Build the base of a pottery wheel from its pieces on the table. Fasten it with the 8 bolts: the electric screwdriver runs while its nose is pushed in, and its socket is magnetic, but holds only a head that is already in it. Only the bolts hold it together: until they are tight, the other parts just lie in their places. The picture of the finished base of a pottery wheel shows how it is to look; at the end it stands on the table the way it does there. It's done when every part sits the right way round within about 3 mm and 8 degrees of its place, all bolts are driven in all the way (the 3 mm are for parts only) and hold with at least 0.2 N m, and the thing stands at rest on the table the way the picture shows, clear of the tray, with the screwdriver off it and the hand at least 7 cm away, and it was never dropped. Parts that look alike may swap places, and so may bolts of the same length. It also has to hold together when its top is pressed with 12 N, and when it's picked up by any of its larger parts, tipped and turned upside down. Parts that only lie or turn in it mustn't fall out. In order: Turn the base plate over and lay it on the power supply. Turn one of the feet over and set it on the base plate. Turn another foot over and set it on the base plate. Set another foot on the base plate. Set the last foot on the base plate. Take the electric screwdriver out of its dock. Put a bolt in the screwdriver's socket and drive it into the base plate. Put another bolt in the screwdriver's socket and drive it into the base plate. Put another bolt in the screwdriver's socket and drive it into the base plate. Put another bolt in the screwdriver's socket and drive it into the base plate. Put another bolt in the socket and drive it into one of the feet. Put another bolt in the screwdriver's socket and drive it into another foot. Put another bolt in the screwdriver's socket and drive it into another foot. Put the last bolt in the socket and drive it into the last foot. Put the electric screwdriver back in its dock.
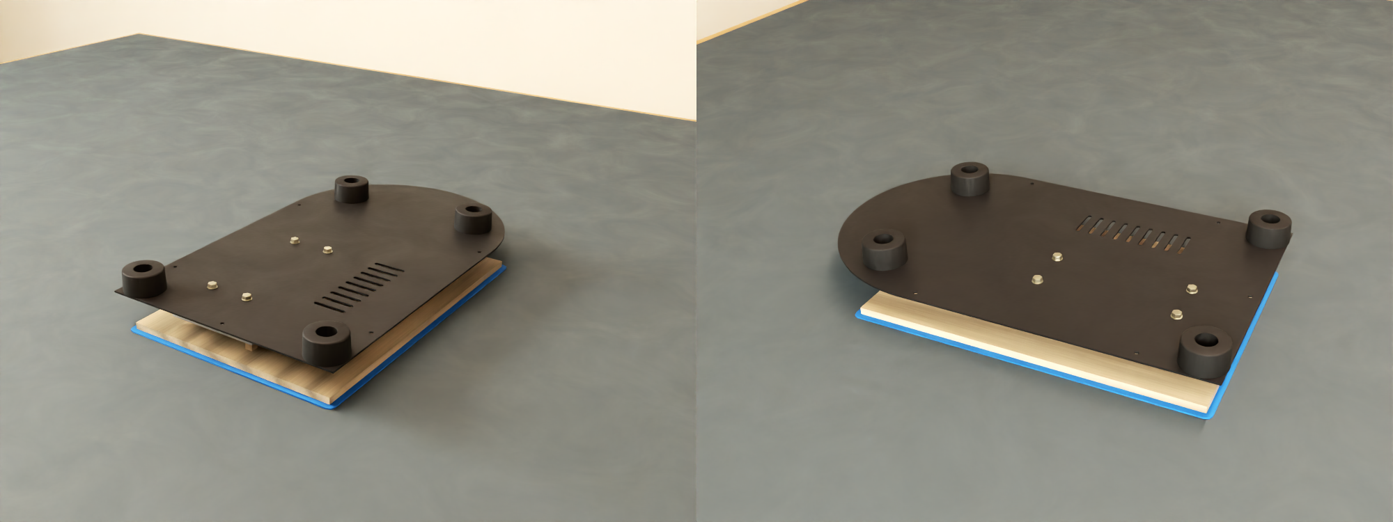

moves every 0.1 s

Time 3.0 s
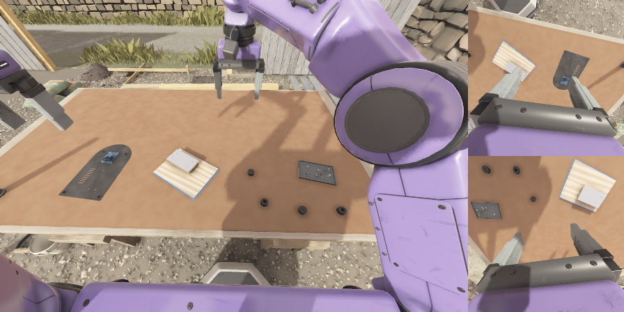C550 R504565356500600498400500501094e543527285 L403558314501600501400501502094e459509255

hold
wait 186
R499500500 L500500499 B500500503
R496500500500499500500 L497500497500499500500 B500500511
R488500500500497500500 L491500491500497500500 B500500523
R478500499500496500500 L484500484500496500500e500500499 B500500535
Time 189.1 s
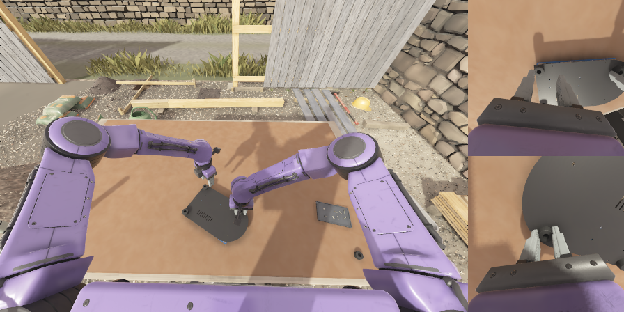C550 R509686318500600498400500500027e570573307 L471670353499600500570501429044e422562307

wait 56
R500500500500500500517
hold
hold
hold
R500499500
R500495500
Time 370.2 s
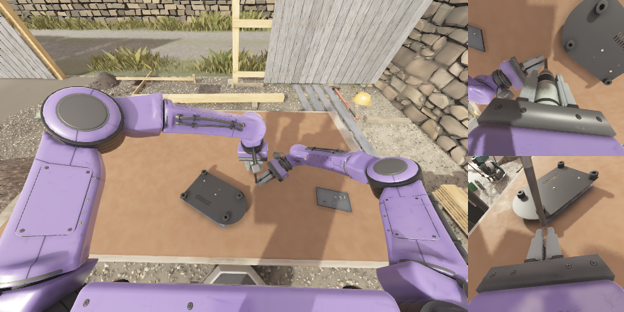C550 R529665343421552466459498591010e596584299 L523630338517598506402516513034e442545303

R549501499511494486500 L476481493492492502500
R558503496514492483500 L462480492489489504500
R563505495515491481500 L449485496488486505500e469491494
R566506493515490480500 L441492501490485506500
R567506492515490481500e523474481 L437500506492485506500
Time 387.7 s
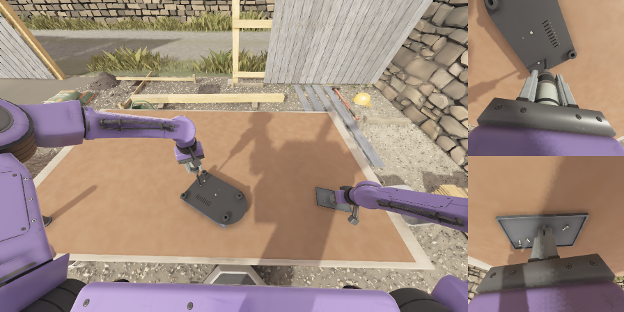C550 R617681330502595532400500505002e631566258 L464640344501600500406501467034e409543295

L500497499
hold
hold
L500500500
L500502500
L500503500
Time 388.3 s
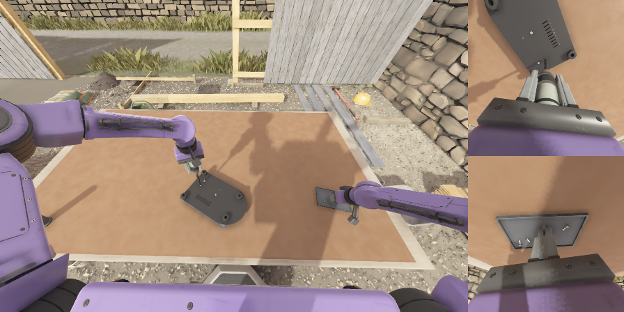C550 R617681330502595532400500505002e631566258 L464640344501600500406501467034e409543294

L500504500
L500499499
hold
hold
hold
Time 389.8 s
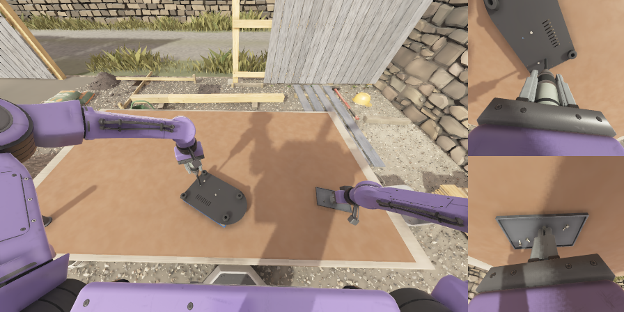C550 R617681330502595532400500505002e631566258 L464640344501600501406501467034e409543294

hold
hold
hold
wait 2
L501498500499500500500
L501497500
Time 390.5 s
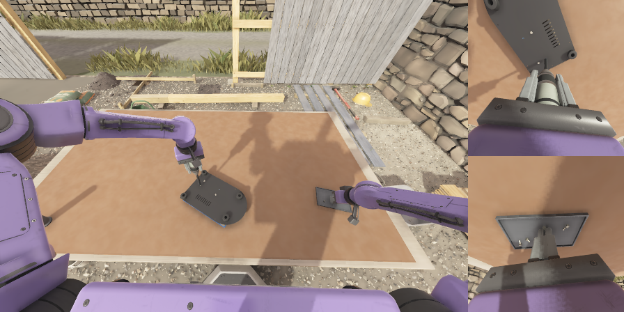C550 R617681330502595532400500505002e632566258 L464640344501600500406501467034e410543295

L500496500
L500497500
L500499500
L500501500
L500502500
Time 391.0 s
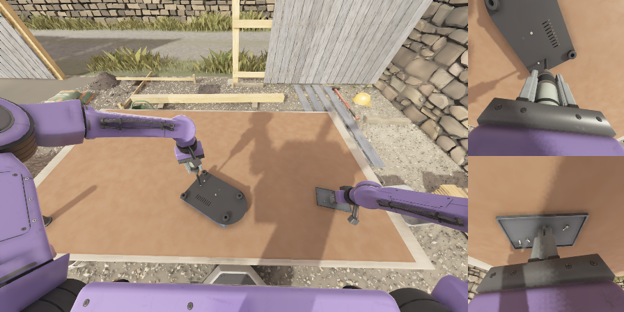C550 R617681330502595532400500505002e631566258 L464640344501600500406501467034e410543295

L500503500
L500499500
hold
hold
hold
hold
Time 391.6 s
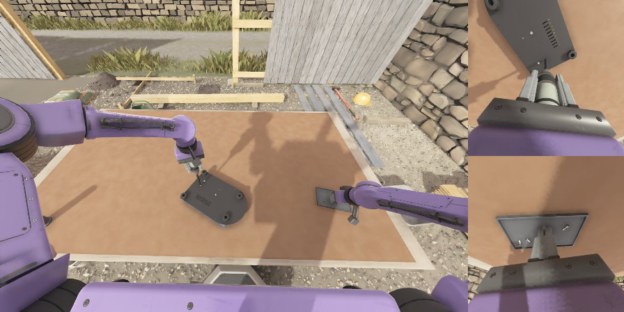C550 R617681330502595532400500505002e631566258 L464640345501600500406501467034e410543295

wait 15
L500498500
L500497500
hold
L499499499
L499501499
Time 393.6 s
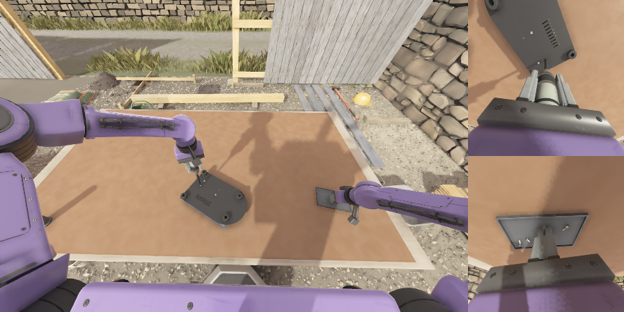C550 R617681330502595532400500505002e631566258 L463640345501600500406501467034e410543295

L499502499
L500503500
L500499500
hold
hold
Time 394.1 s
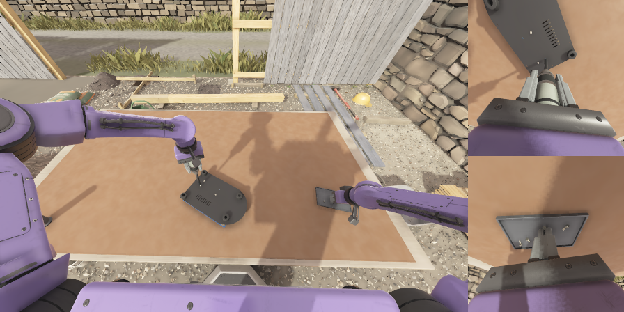C550 R617681330502595532400500505002e631566258 L463640345501600500406501467034e410543295

hold
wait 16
L500497500
hold
L500498500
L501501500
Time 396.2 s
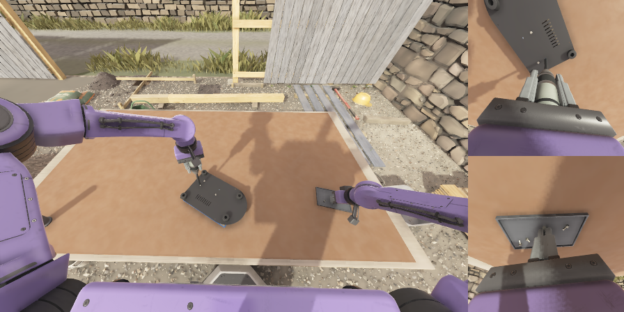C550 R617681330502595532400500505002e631566258 L463640345501600500406501467034e410543294

L501502500
L500503499
L500503499
L500504499
L500505499
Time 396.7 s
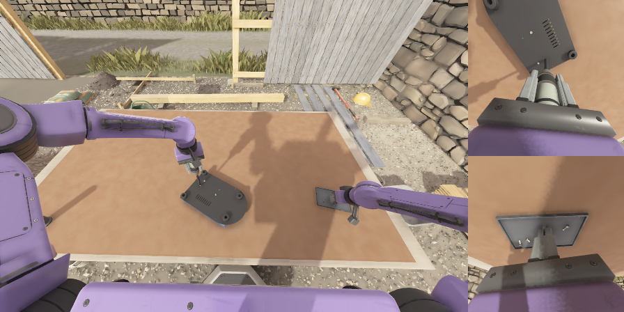C550 R617681330502595532400500505002e631566258 L463641345501600500406501467034e410543295

L500505499
L500505499
L500499499
hold
hold
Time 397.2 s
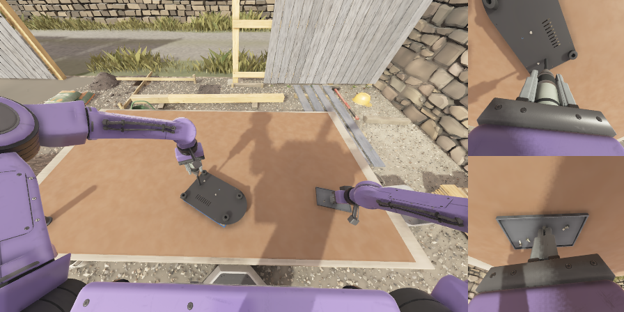C550 R617681331502595532400500505002e631566258 L464642345501600500406501467034e410543295

hold
hold
hold
hold
hold
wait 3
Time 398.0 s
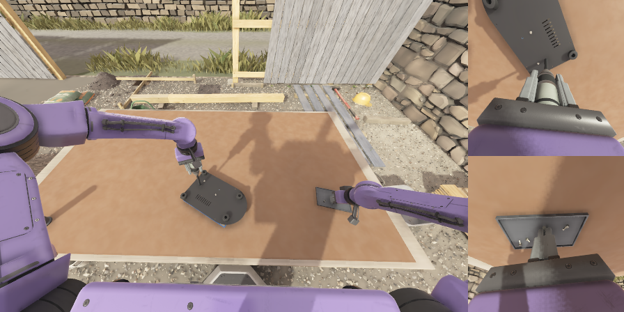C550 R617681330502595532400500505002e631566258 L463642345501600500406501467034e410543295

hold
hold
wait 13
L499500499
L500502499
L500503499
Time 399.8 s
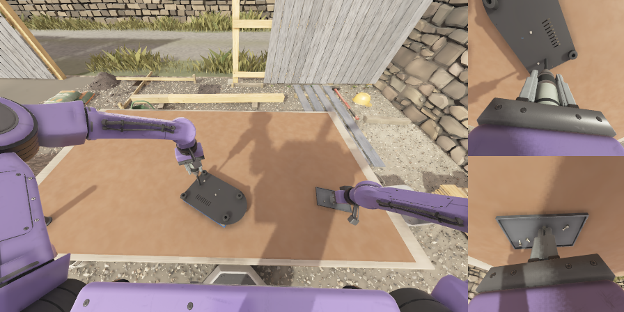C550 R617681331502595532400500505002e631566258 L463642345501600500406501467034e410543295

L500504499
hold
hold
L500503500
hold
hold
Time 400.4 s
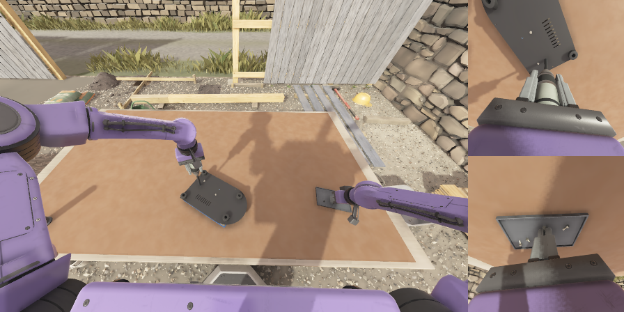C550 R617681331502595532400500505002e631566258 L464643345501600500406501467034e411544296

hold
hold
hold
hold
hold
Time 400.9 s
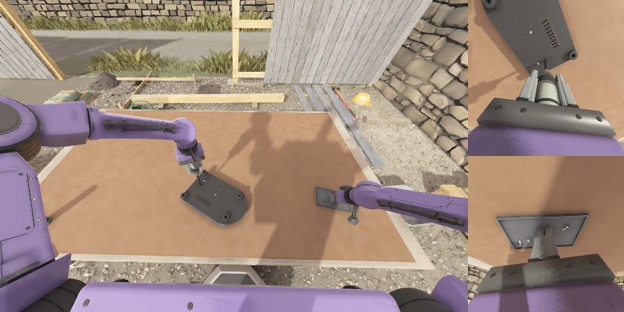C550 R617681331502595532400500505002e631566258 L464643345501600500406501467034e411544296

L499501500
L499498500
hold
hold
hold
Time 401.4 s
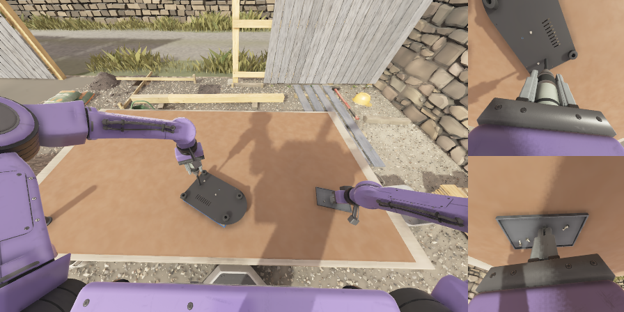C550 R617681330502595532400500505002e631566258 L463642345501600500406501467034e410544295

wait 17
L500501499
L500502499
L500503499
L500504500
L500504500
hold
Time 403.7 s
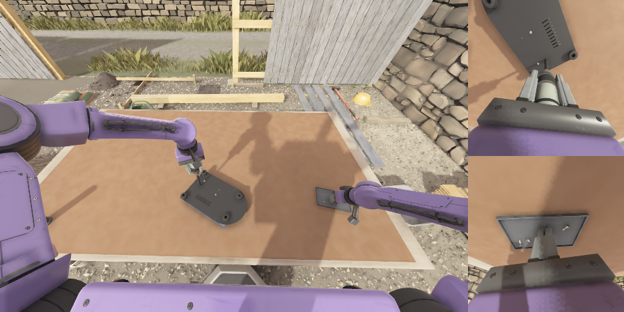C550 R617681331502595532400500505002e631566258 L463643345501600500406501467034e411544296

hold
hold
hold
L499503500
hold
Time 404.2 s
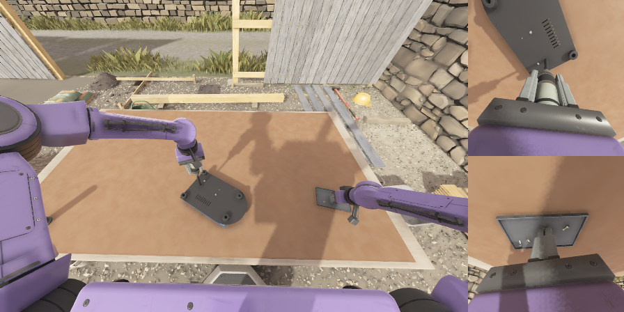C550 R617681331502595532400500505002e631566258 L463643345501600500406501467034e411544296

hold
hold
L500501499
L500499499
L500498499
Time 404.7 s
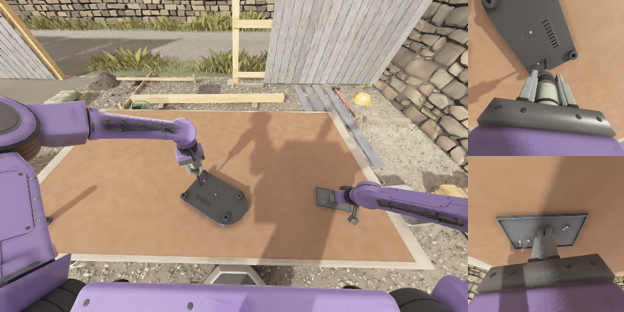C550 R617681331502595532400500505002e631566258 L463643345501600500406501467034e411543295

hold
hold
hold
hold
hold
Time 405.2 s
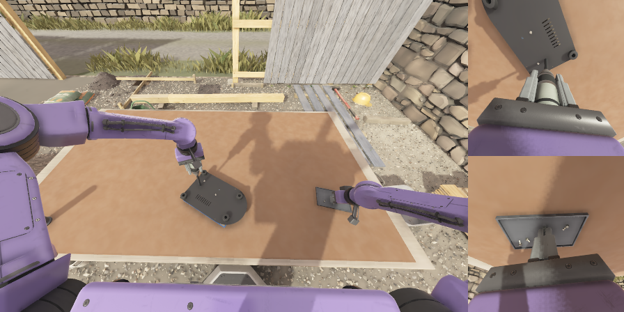C550 R617681330502595532400500505002e631566258 L463642345501600500406501467034e411543295

hold
hold
hold
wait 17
L500500500
L500501500
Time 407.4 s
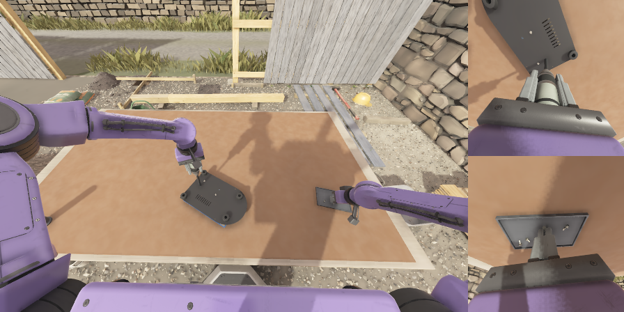C550 R617681330502595532400500505002e631566258 L463642345501600500406501467034e411543295

L500503500
L500504500
L500505500
hold
hold
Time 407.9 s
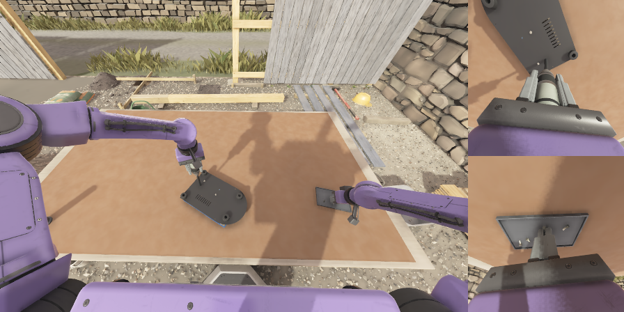C550 R617681331502595532400500505002e631566258 L464643345501600500406501467034e411544296

L499503500
hold
hold
hold
hold
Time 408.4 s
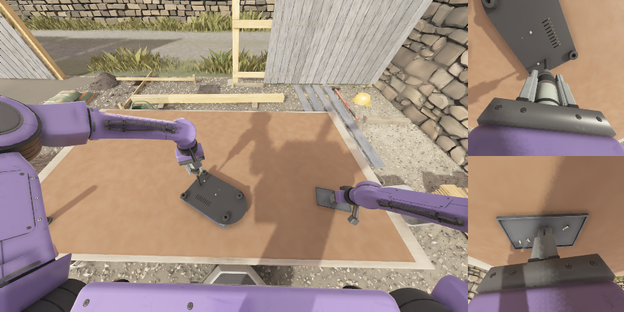C550 R617681331502595532400500505002e631566258 L463643345501600500406501467034e411544296

L500503500
hold
hold
L500504500
hold
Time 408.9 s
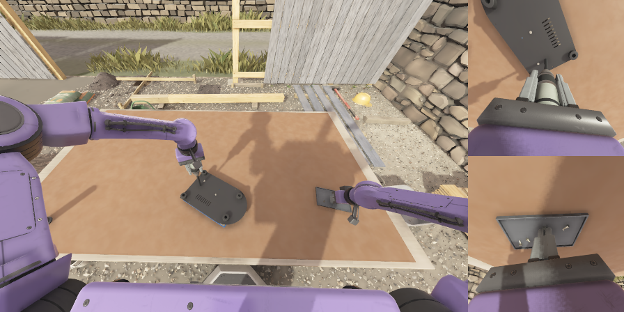C550 R617681331502595532400500505002e631566258 L463643345501600500406501467034e411544296

hold
L500503499
hold
hold
hold
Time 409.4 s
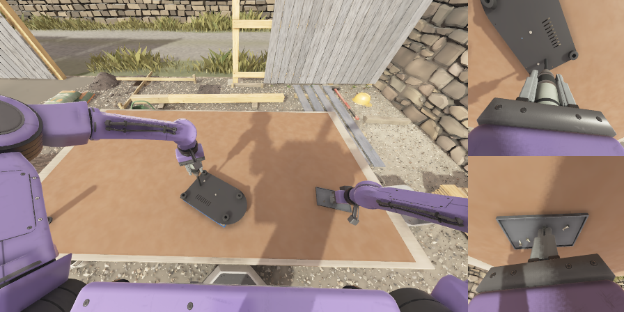C550 R617681331502595532400500505002e631566258 L464644345501600500406501467034e411544296

hold
hold
L499503499
hold
hold
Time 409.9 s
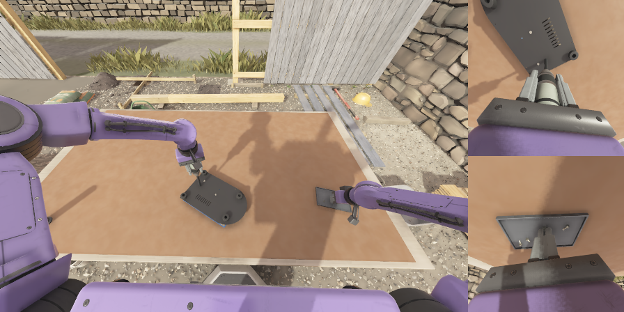C550 R617681331502595532400500505002e631566258 L463644345501600500406501467034e411544296

hold
hold
hold
hold
hold
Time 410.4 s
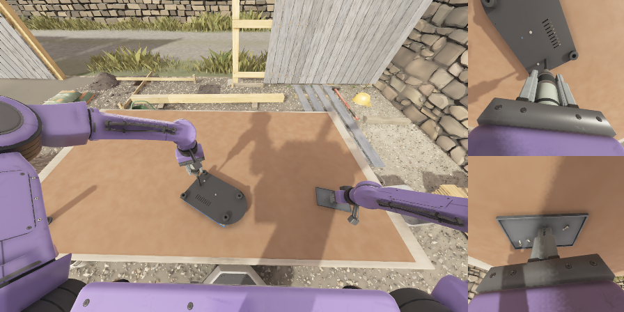C550 R617681331502595532400500505002e631566258 L463644345501600500406501466034e411544296

hold
hold
hold
hold
hold
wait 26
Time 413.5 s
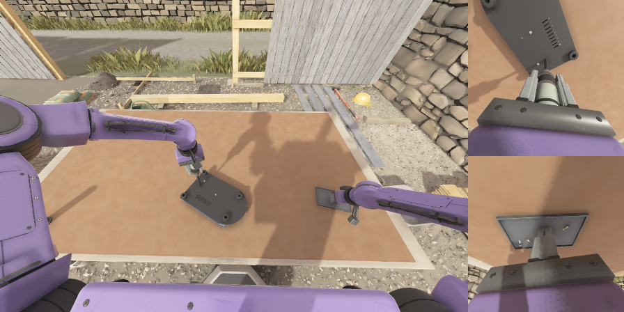C550 R617681331502595532400500505002e631566258 L463644345501600500406501467034e411544296

hold
hold
hold
hold
hold
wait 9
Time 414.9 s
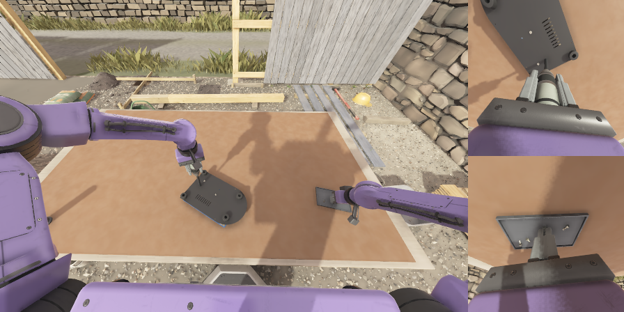C550 R617681331502595532400500505002e631566258 L463644345501600500406501467034e411544296

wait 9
R500499500 L500502500
R499495500 L499499500
R496490501499501501500 L499495500
R486486504496504506500 L499489500e496498497
R474483507492508512500 L501482500
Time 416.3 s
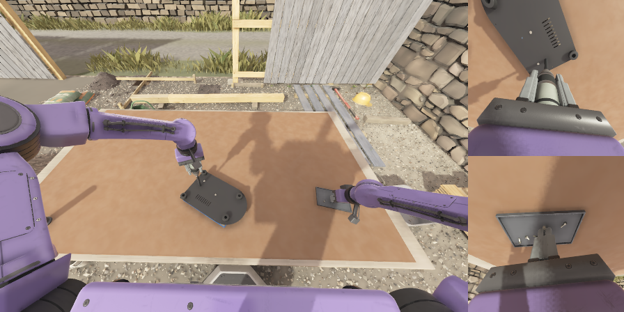C550 R616679331500595531400498506002e631564257 L463643345501600500406501467034e410543295

R458482509488513518500e492492518 L507472498501498497500
R447482510485516522500 L516468495502496493500
R440484511483517523500 L531470490504494488500
R437486511483517523500 L544474486505493484500e491491488
R436489510482517521500 L554479481506493482500
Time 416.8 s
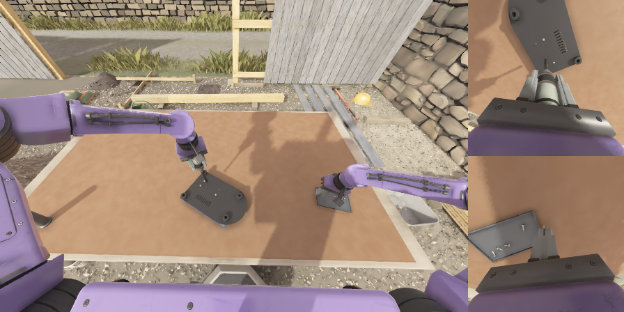C550 R595672335478597513408475530002e627562267 L472631342512599504408513462034e408539291

R436491509481517519500 L558481478506494483500
R436493508480516518500 L558484477506495485500e508489497
R436494508480516517500 L558487478506497486500
R437495508479516516500e477514532 L559493483505499488500
R502500500501499499500 L498500500500500500500
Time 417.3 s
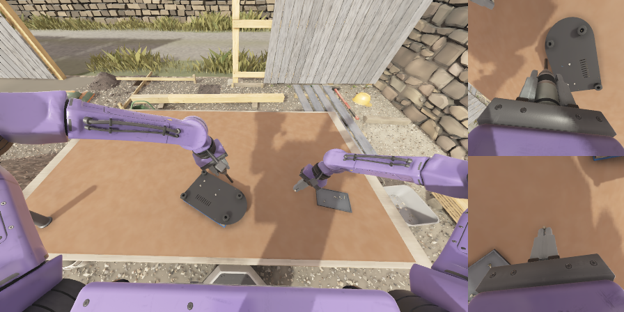C550 R569669339456589494426467559002e618564282 L496625334532594514416535458033e412535290

hold
L472501507
R508499497503498498500
R502500499 L498500501500500501500
L500499501
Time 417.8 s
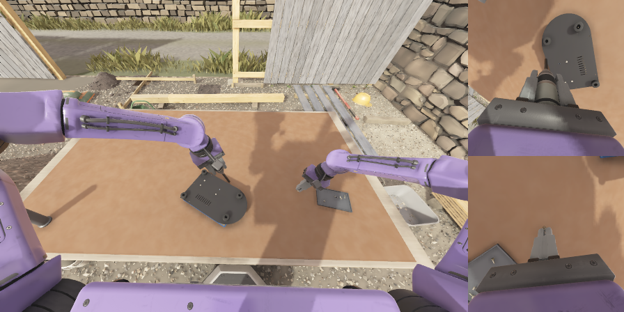C550 R575668338460592498422467553002e620563279 L490625336529595512415531458034e411535289

R501501500
hold
hold
hold
hold
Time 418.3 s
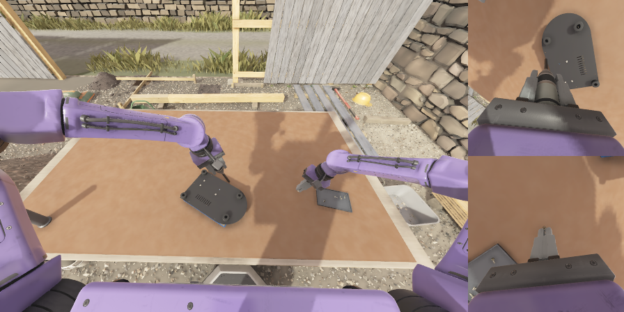C550 R575668338460592498422467553002e620563278 L490625336528595512415531458034e411535289

hold
hold
hold
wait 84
R499500500 L501499500
R494500501498502501500 L504499499500500499500
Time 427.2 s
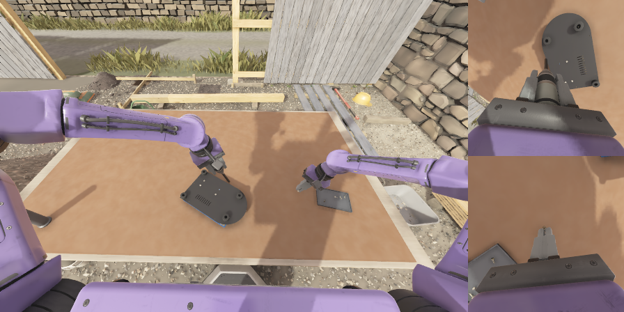C550 R574669338460592498422467553002e620563278 L490625336528595512415531458034e410535289

R486500502495504502500 L510499499500501497500
R472500504490508503500 L520498498501502495500e504504507
R457499505486511505500 L530498499502502493500
R445498507482514508500 L541500500503502492500
R437497507478516511500e471515531 L548501501504502492500
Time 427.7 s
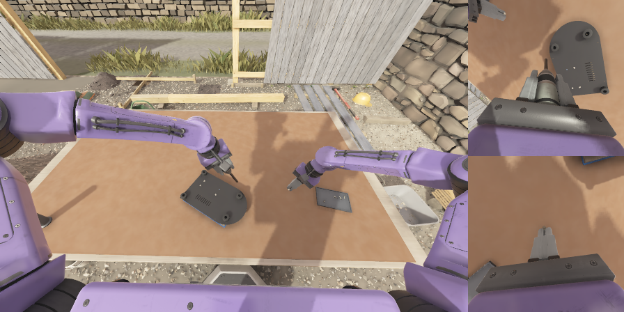C550 R562669339455589490430472566002e613564287 L499626335535593513416537460034e414536292

R433495507475517513500 L547504500e531502514
R432495507473517514500 L541506499504501497500
R436495506473516514500 L528509498
R442494505475515513500 L516508499
R455495503480511511500 L506506500
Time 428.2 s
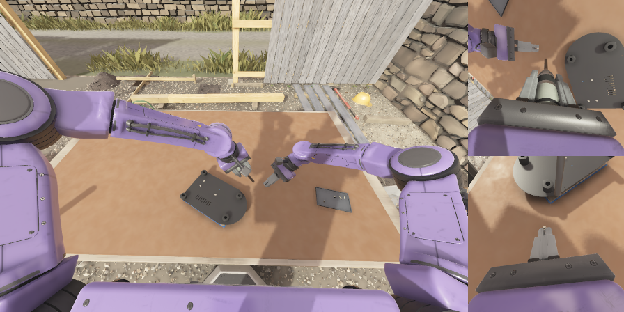C550 R535667342436571472452490587002e599574298 L514629335539591516417542463034e425536296

R468496502486508508500
R483498501492504505500
hold
R498499500499501501500
R500499500
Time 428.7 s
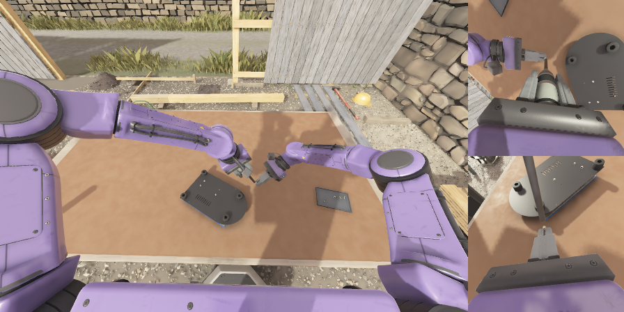C550 R527666343428562468459499591002e595579300 L515630335539590516417543463034e426537297

hold
hold
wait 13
L501500500
L502502500
L503503501
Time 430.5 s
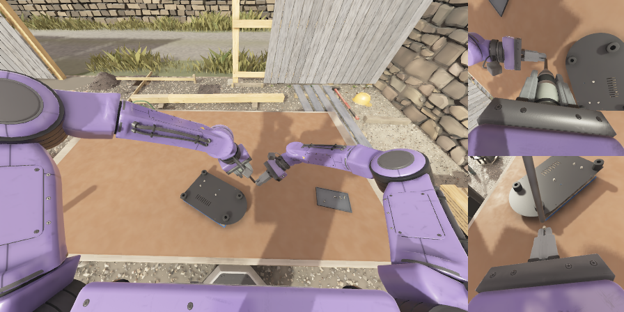C550 R527666343428562469459499591002e595579300 L515630335539590516417543463034e427537297

L503504501
L503504501
L502504501
L502504501
L502504500
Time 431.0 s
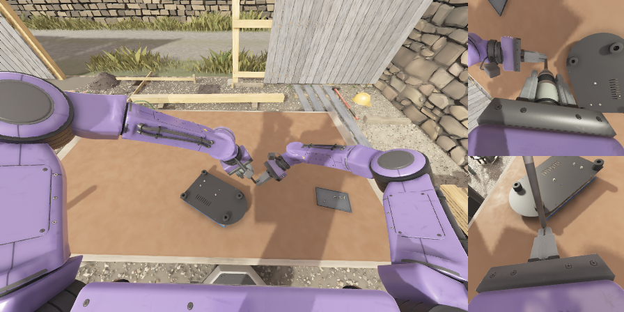C550 R527666343428562469459499591002e595579300 L516632336539590516417543463034e429538298

L502504500
R500499500 L499499499
hold
hold
hold
L500499500
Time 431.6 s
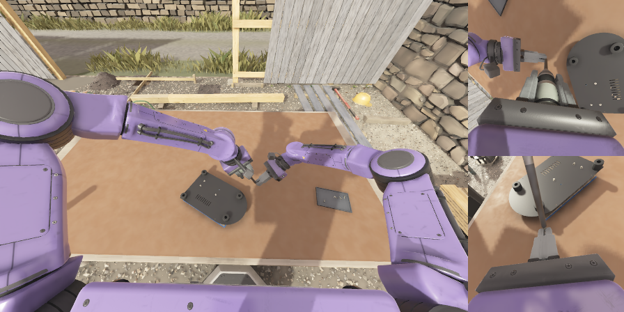C550 R527666343429562469459499591002e595579300 L516632336540590517418543463034e429538298

hold
hold
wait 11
L500501499
hold
L501501500
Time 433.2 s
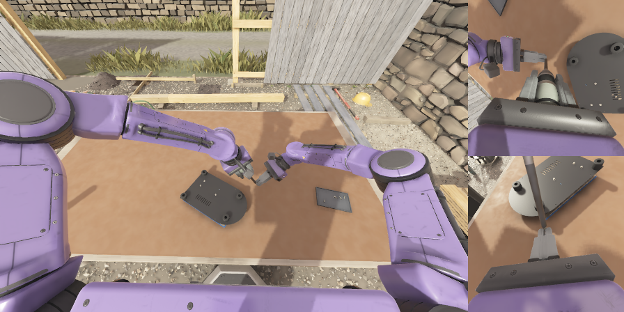C550 R527666343429563469459499591002e595579300 L516633336540590517418543463034e429538298

L502500501
L503500501
L504500501
L503499501
L504498501
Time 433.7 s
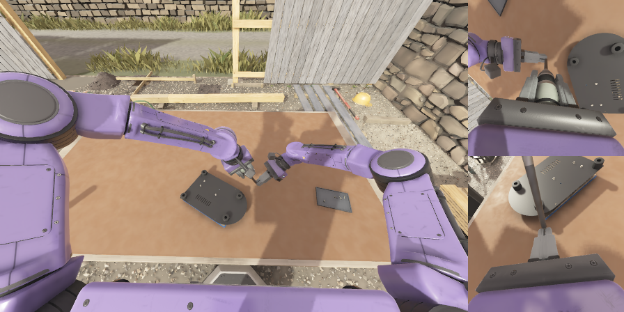C550 R527666343429563469459499591002e595579300 L517633336539591516417542463034e430538298

L507497503499500504500
L510496504497500507500
L514496506495500511500
L515496506494500513500
L515497506494500513500
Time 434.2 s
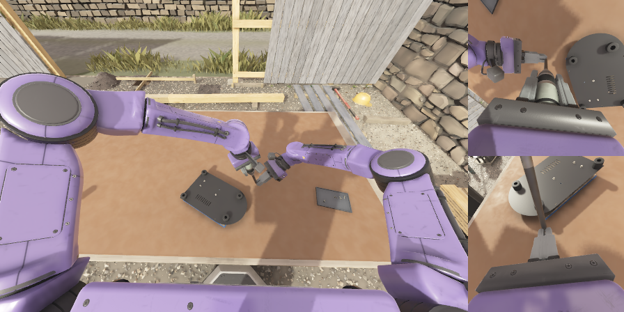C550 R527666343429563469459499591002e595579300 L521631338527596511413529461034e438539300

L513497505496503512500
L509499503501517509500e516512506
L504499501505534506500
L501500500508550504500
L499500500509560504500e486521511
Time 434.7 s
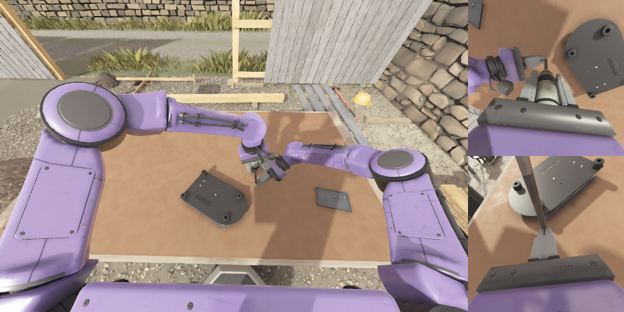C550 R527666343429563469459499591002e595579300 L524631339516598506402517490034e444544302

L499501500510563504500
L500501500509559503500
L500500500507546502500
R500499499 L500500500505532502500e494513505
L500500499503517501500
